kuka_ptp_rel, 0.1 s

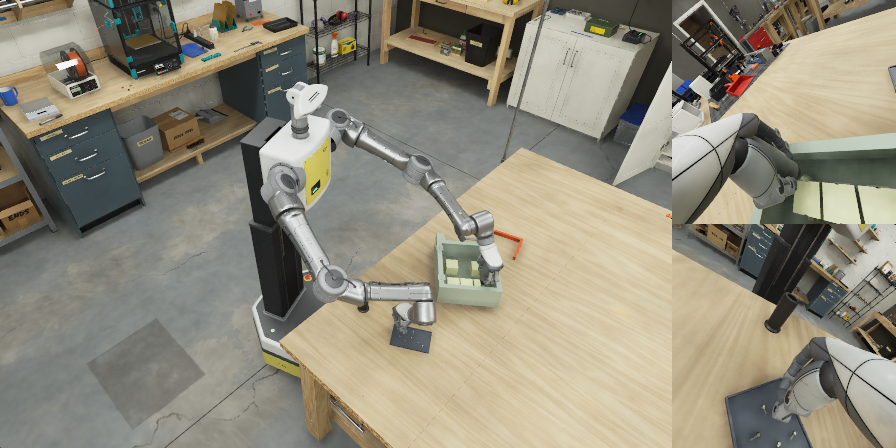R joints 53 44 -62 71 105 -88 -109, 594 -273 26, 0 -1 -100, -76 65 -1, 0, tips 19 44 122, 20 56 123, 7 48 69, -11 46 61. L joints 70 17 -65 48 67 -48 4, 834 20 127, -2 6 -100, -77 63 6, 22, tips 15 -31 133, 27 -69 134, 7 -69 134, -11 -46 61. Torso joints 772. Base. Camera 844 -1337 1554, -32 66 -68, 91 42 -1

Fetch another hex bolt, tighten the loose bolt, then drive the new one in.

R: PTP_REL {A1 0.59, A2 1.15, A3 -0.43, A4 2.51, A5 -1.37, A6 0.57, A7 3.38}
L: PTP_REL {A1 0.39, A2 0.55, A3 0.27, A4 1.11, A5 -0.17, A6 -0.82, A7 0.63}
L: GRIP(7.0)
